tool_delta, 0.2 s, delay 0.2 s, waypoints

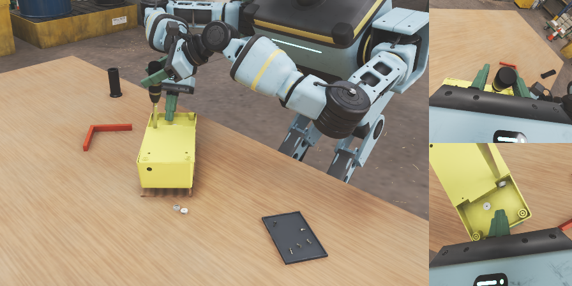R -129 547 1080, -14 88 -46, -96 -1 28, 0. L -160 381 975, -85 51 16, 7 -20 98, 47. Base. Camera 656, 0 51 86, 100 0 0

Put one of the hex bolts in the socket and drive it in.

R491501513500497501500 L494501505505495499499 B500500500
